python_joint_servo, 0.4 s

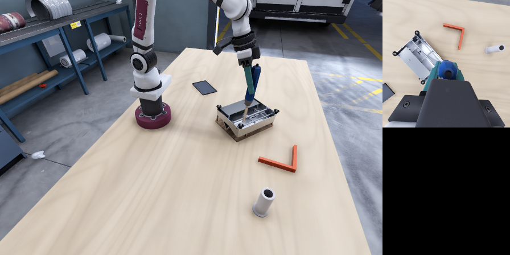R joints 6 9 107 -11 53 -22, 421 -37 262, 34 0 -94, 1 -100 1, 29. Camera 400 -648 591, -23 71 -66, 95 30 0
arm.servo_j([0.107, 0.149, 1.860, -0.192, 0.920, -0.383])
arm.gripper.move(0.029)

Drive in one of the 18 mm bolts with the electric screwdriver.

arm.servo_j([0.098, 0.142, 1.904, -0.182, 0.875, -0.360])
arm.gripper.move(0.000)
